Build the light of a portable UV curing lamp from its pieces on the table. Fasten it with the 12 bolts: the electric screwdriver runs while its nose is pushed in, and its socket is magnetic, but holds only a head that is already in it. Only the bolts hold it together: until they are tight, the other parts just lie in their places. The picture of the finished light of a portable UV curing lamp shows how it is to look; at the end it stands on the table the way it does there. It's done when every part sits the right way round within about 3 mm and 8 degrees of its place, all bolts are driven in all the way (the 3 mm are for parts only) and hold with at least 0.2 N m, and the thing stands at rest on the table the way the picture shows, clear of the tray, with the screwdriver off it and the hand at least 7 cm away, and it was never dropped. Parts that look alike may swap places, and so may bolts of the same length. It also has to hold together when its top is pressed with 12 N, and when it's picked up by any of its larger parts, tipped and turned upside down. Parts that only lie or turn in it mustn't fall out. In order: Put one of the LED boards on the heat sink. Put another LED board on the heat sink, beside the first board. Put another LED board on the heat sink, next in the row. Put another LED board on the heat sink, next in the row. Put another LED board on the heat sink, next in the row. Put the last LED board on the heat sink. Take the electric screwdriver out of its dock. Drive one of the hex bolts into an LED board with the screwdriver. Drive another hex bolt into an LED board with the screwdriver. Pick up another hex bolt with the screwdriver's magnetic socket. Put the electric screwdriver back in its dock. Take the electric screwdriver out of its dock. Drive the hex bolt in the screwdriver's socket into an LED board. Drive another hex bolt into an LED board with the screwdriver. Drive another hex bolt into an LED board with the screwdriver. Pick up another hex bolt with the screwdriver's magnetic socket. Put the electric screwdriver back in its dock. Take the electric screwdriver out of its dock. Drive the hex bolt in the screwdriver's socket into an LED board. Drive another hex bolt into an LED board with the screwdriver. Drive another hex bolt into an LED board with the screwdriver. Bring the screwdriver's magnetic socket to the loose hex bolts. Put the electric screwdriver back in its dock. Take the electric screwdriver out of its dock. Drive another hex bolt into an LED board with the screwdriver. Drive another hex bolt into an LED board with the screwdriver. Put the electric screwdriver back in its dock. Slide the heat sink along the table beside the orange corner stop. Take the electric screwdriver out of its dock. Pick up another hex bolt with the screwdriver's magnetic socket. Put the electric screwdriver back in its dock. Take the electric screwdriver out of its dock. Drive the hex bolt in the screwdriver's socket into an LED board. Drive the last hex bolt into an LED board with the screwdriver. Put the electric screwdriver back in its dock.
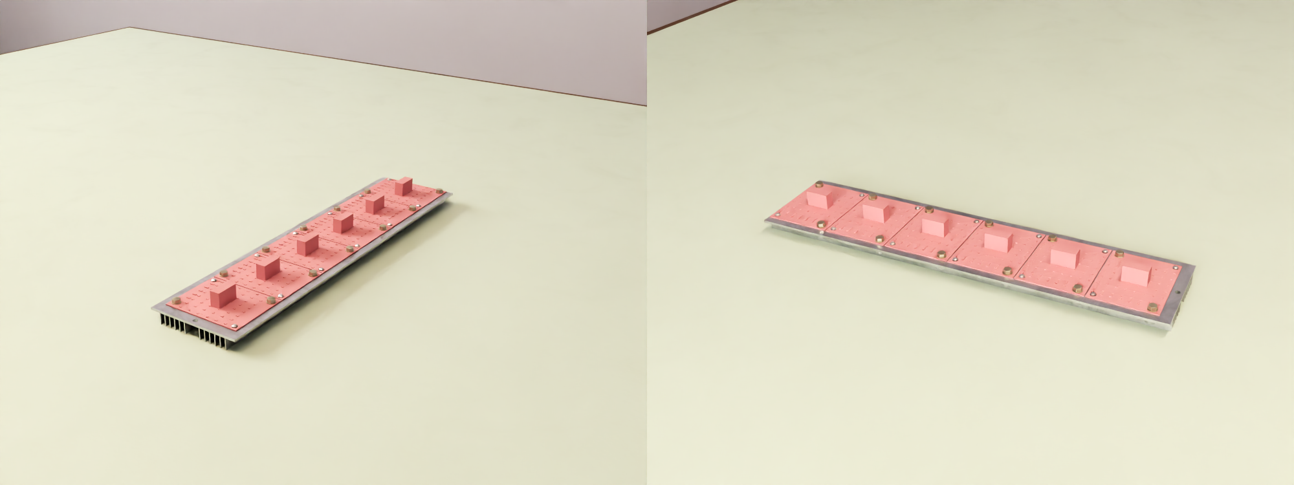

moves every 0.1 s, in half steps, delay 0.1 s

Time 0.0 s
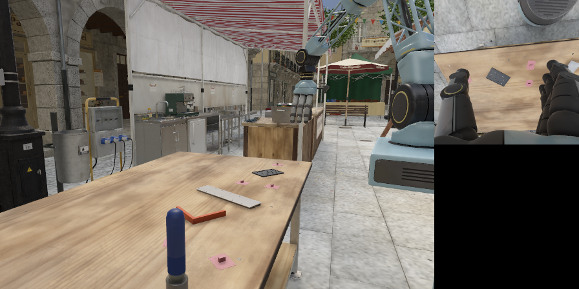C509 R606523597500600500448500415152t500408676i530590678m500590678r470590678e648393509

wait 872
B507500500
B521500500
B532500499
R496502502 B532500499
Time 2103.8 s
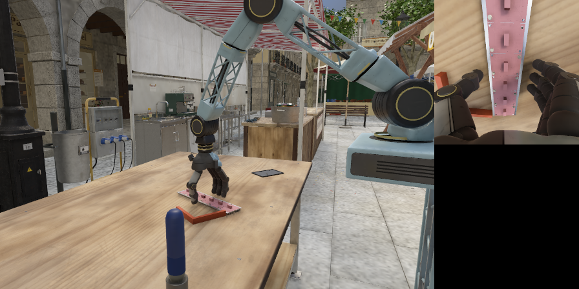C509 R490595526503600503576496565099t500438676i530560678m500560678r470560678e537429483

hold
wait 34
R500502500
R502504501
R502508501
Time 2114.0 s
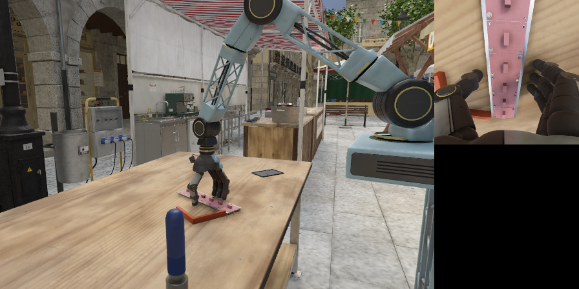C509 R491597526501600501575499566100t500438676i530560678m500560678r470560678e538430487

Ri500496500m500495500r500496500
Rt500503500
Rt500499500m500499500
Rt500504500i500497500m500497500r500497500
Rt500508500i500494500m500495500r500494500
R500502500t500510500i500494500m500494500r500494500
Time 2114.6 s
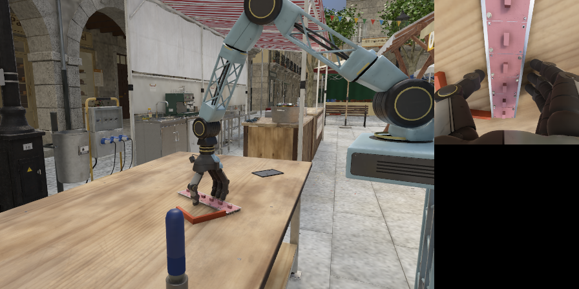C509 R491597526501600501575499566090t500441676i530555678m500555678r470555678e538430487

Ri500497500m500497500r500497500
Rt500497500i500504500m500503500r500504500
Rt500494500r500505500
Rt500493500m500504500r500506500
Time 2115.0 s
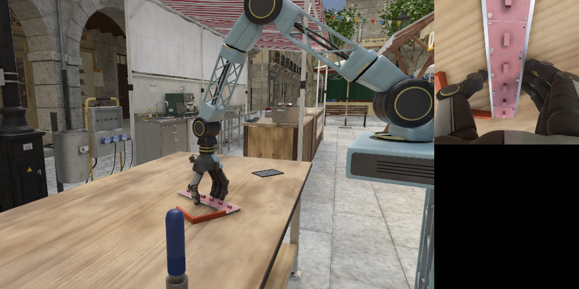C509 R491597526501600501575499566079t500448676i530550678m500550678r470551678e538430487

Rt500494500m500504500r500503500
Rt500501500i500498500m500499500r500498500
R500500500t500505500i500495500m500496500r500495500
hold
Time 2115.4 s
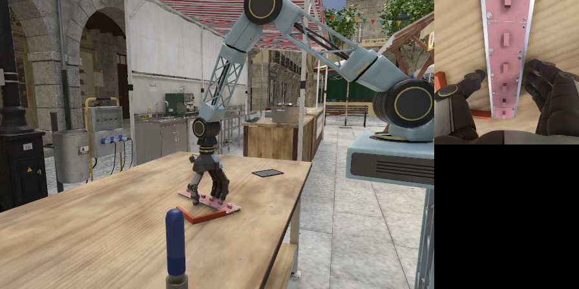C509 R491597526501600501575499566088t500443676i530554678m500554678r470555678e538430487

R500502500t500501500i500499500m500499500r500499500
Rt500505500i500498500m500498500r500498500
Rt500509500i500496500m500496500r500495500
Rt500511500i500495500m500494500r500494500
Rt500511500i500495500r500494500
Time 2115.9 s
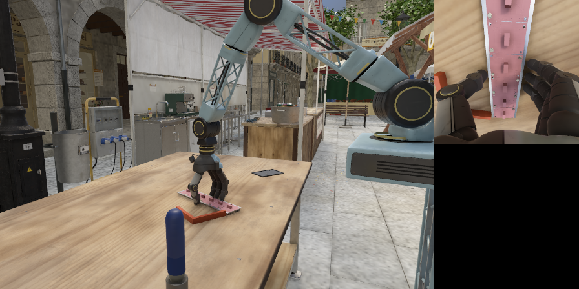C509 R491597526501600501575499566077t500449676i530548678m500549678r470549678e538430487

Rt500508500i500496500m500495500r500496500
Rt500504500m500497500e486508470
Rt500500499i500499500m500499500r500499500
Ri500501500
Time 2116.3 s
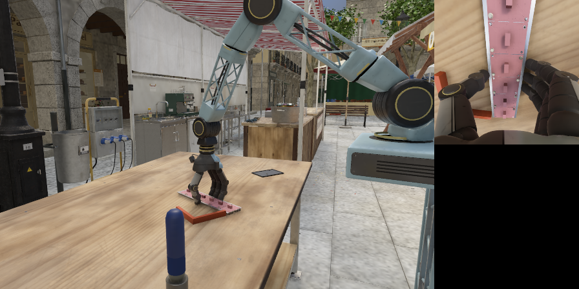C509 R491597526501600501575499566071t500451676i530545678m500545678r470546678e537430485

hold
R502502501500500500500t500501500r500501500
Rt500504500i500499500r500499500
Rt500508500i500497500m500497500r500498500
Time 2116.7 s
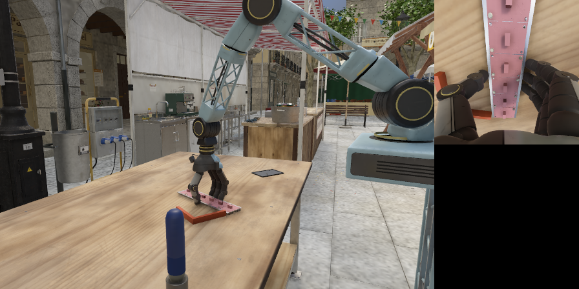C509 R491597526501600501575499566072t500450675i530546678m500545678r470546678e537430483

Rt500511500i500495500m500496500r500496500
Rt500511499m500495499
Rt500511499i500495499m500494499r500494499
hold
hold
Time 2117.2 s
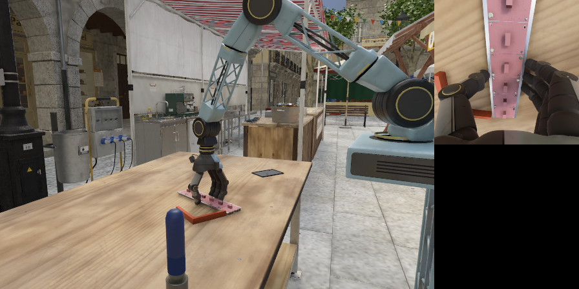C509 R491597526501600501575499566069t500452676i530544678m500544678r470545678e537430483

Rr500495500
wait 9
R502500501
R502498501
R502496501
Rm500495500
R500498500t500509499i500497500m500496500r500496499
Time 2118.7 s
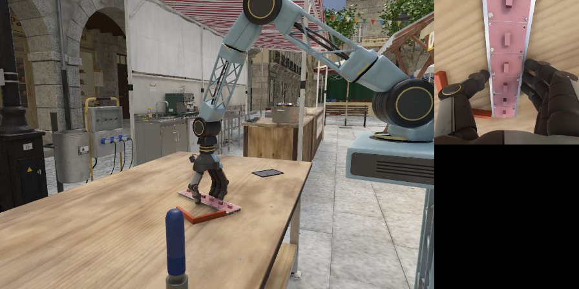C509 R491596526500600501575499566068t500452676i530543678m500544678r470544678e537430484

Rt500503500i500500501m500499501r500499500
Rm500499500
Ri500499500
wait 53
Rr500498499
hold
hold
Rr500499500
hold
hold
hold
hold
hold
hold
hold
hold
hold
Rt500502500i500499500m500499500
R500498500t500501500i500499500r500499500
R500492500t500499500i500501500m500501500r500501500
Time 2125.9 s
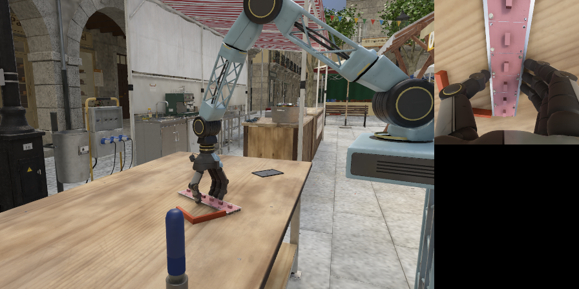C509 R491596526501600501575499566066t500454676i530543678m500543678r470543678e537430483

R500490500
R500488500t500498500i500502500m500502500r500502500
R503482499t500495500i500506500m500506500r500505500
R507478497499500502500t500501500i500500501m500499500r500500501
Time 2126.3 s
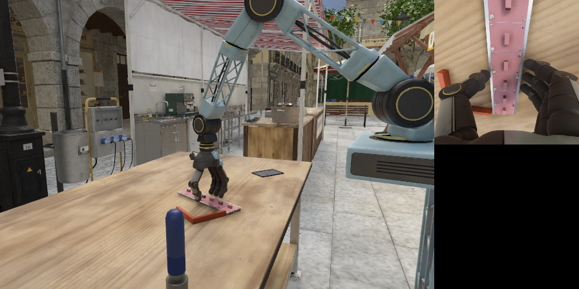C509 R491593526501600501575499566068t500453676i530544678m500544678r470544678e538428483

R516482494496500502500i500499500m500499500
R525492490495500504500t500502500
R528500490494500506500t500505500i500495500m500496500r500495500
R529502488493500507500t500507500i500493500m500493500r500493500
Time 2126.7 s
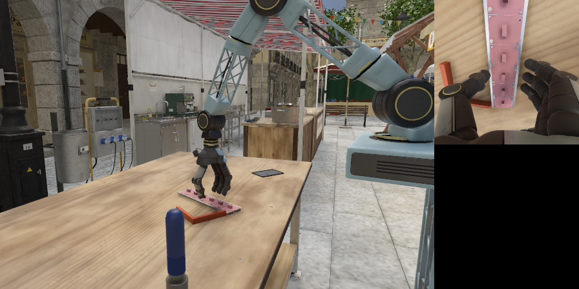C509 R495590525498600499575502566068t500453676i530544678m500544678r470544678e542424484

R530502486493498507500t500510500i500490500m500490500r500490500
R532500488495498508500t500511500i500489500m500489500r500489500
R532502488494500506500t500512500i500488500m500488500r500489500
R528502490495500504500t500512500i500494500m500489500r500494500
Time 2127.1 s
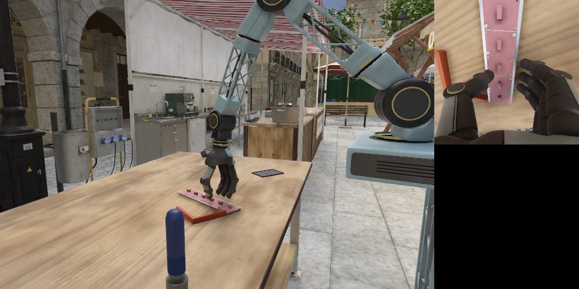C509 R501591522493600494574509566048t500463676i530533678m500534678r470534678e548420492

R519500493496500502500t500505500i500495500m500495500r500494500
Rt500505500i500496500m500496500r500495500
R503500499499500502500t500502499r500497499
Rt500506498i500496499m500497499r500497499
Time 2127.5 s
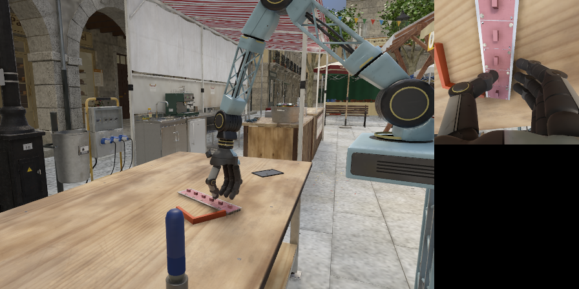C509 R505591520491599492574512566032t500471676i530526678m500526678r470526678e551418496

Rt500509497i500495498m500495498r500495498
Rm500495499
Ri500497499
Rt500495502i500503501m500503501r500502501
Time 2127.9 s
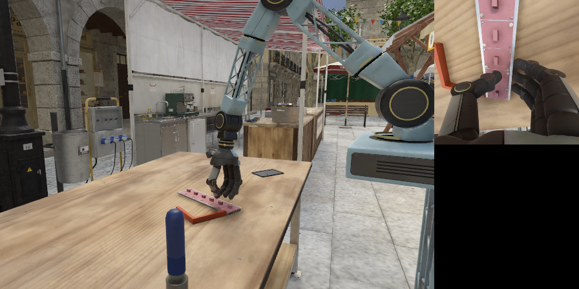C509 R505591520491599492574512566019t500479673i530521677m500521677r470522677e552418497

hold
hold
hold
hold
hold
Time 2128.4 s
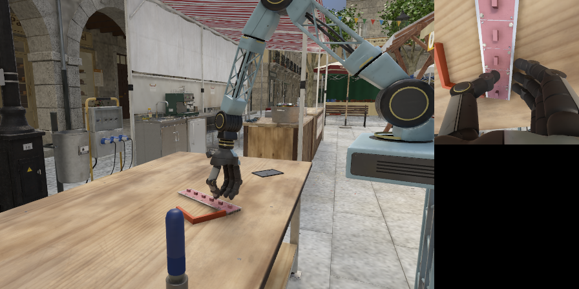C509 R505591520491599492574512566028t500473675i530524678m500524678r470524678e552418497

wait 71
R500502500
R500506500
R502510501
R502510501
R502510501
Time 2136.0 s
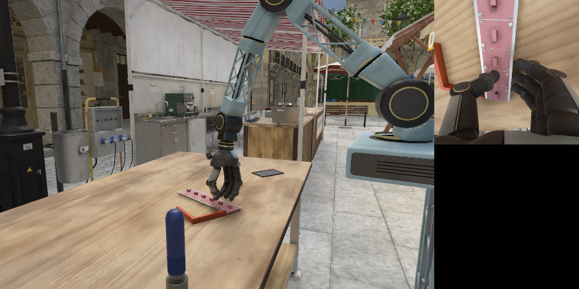C509 R505593521491599492574512566028t500473675i530524678m500524678r470524678e551419498

R499508502
R497506501
R498504499
R499504497
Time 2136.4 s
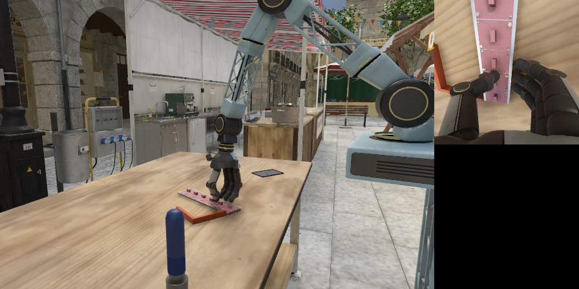C509 R505594521491599492574512566028t500473675i530524678m500524678r470524678e550420499

R498504499
hold
R500500500
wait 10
R499500502
R498498503
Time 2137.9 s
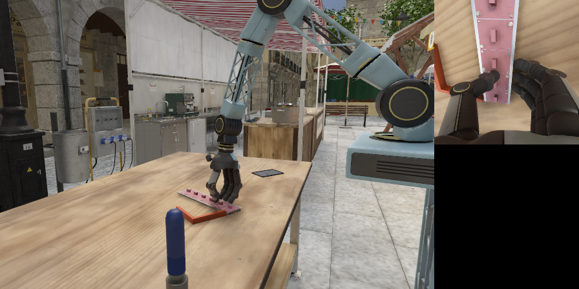C509 R505595520491599492574512566028t500473675i530524678m500524678r470524678e550421499

R496498507
R493498507
R491500511
R490500512
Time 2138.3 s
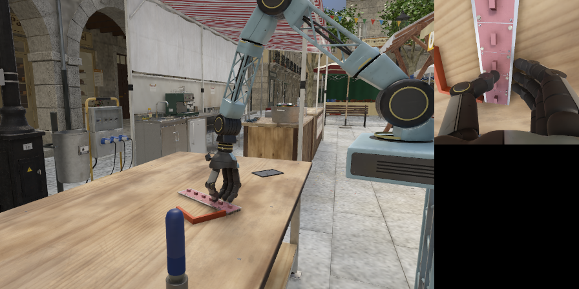C509 R503594522491599492574512566028t500473675i530524678m500524678r470524678e550421499

R490500515
R490500515
R488500514t500500501
R490500512
